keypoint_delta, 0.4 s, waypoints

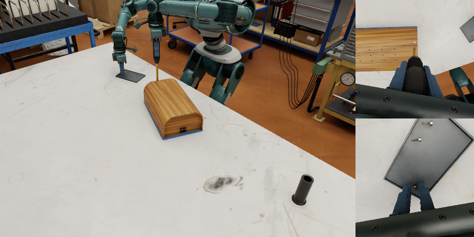R -312 801 1515, 0 100 0, 32 0 -95, 17. L -89 558 1248, 0 100 0, -10 0 100, 31. Base. Camera 1586, 1 60 80, 100 -1 0

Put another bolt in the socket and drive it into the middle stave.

R500500500 L500498500503500469497499531 B500500500
